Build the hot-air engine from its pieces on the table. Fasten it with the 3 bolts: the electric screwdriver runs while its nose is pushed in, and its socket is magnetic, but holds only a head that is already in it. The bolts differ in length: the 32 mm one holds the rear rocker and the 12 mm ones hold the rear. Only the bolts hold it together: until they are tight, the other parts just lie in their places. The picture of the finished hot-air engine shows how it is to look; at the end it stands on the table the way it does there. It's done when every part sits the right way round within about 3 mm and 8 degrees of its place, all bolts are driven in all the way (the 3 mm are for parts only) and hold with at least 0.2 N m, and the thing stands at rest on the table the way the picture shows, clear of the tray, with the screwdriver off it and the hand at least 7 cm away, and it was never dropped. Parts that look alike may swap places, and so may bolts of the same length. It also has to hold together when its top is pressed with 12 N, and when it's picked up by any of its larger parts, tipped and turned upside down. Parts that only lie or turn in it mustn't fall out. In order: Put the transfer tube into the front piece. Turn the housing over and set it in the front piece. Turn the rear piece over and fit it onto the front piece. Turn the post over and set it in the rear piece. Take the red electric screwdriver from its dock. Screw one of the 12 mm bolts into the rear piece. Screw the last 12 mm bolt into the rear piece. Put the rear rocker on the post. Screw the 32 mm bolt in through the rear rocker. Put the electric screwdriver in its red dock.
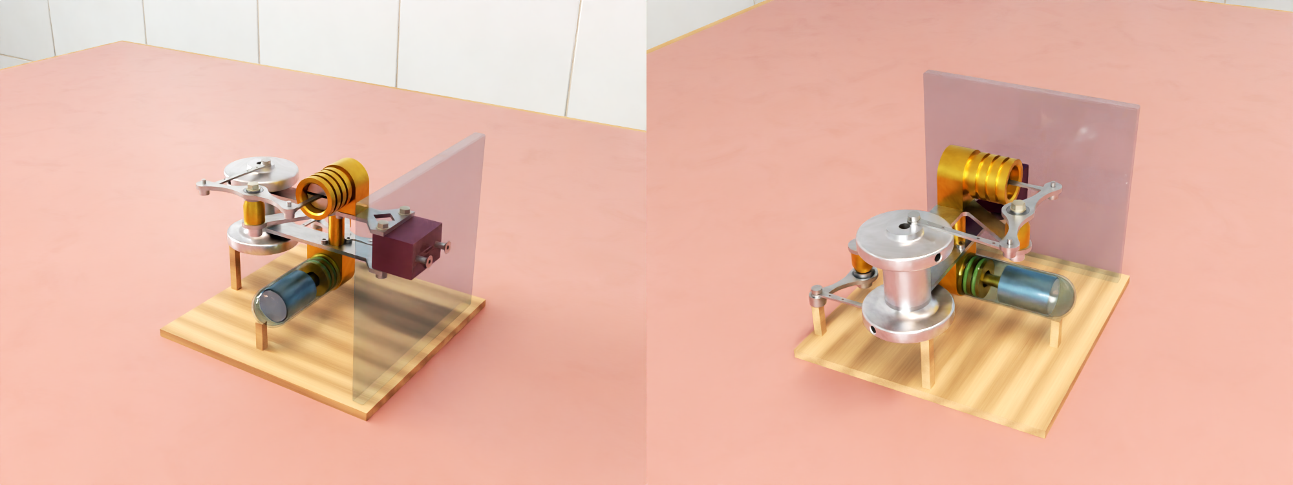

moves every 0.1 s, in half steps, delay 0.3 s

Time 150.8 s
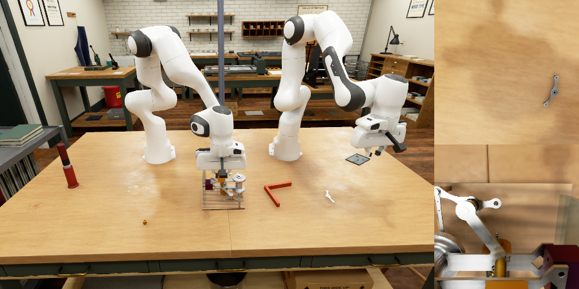C526 R498644466500600500400500498031e433516524 L643616458500600500402500481028e595506550

hold
hold
hold
Re510502503
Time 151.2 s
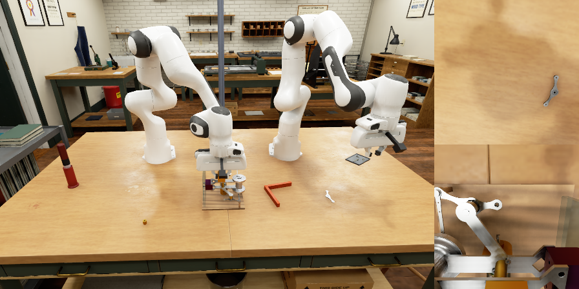C526 R498644466501600500400501498031e433516523 L643616458500600500402500481028e595506550

hold
hold
hold
hold
hold
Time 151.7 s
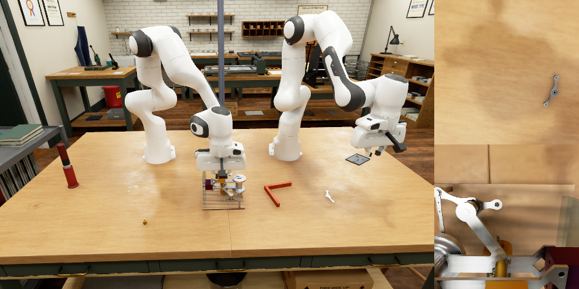C526 R498644466501600500400501498031e434516524 L643616458500600500402500481028e594506550

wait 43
R500504500
hold
hold
hold
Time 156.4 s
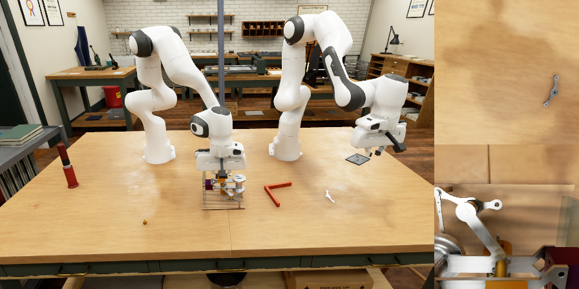C526 R499644466501600500400501498031e434516524 L643616458500600500402500481028e595506550

hold
hold
hold
hold
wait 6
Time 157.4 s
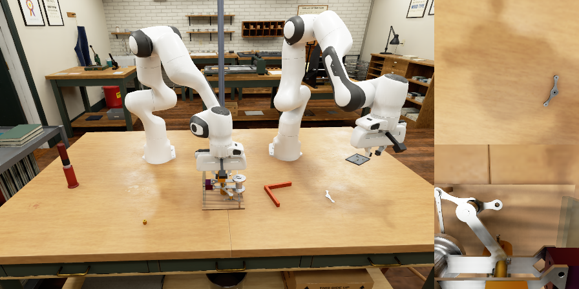C526 R498645466500600500400500498031e434516524 L643616458500600500402500481028e595506550

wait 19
R500498500
R500496500
R500496500
R500498500
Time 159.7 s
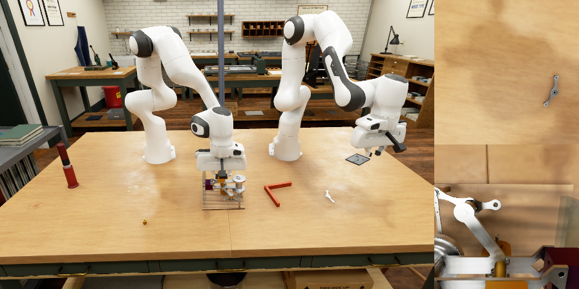C526 R498645466499600500400499498031e434516524 L643616458500600500402500481028e595506550

R500500500
R500502500
hold
R500502500
